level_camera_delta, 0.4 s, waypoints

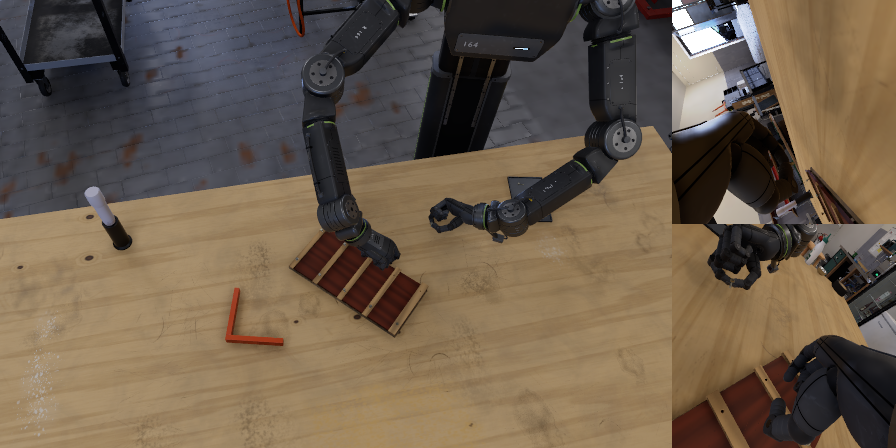R 109 1116 634, 0 100 0, 97 0 -23, 12, tips 14 22 90, 14 56 92, 5 36 62, -8 34 55, -18 33 50. L 244 1138 745, -85 42 -31, 32 -5 -95, 0, tips 15 -34 90, 16 -45 92, 6 -37 59, -8 -34 53, -18 -33 47. Base. Camera 1200, 1 84 55, 100 -1 0

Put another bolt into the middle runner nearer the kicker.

R496502500500500500500t500500500i501501500m500500500r500500500l500500500 L496501500500500500500t500498499i500501500m500500500r500500500l500500500 B528413551
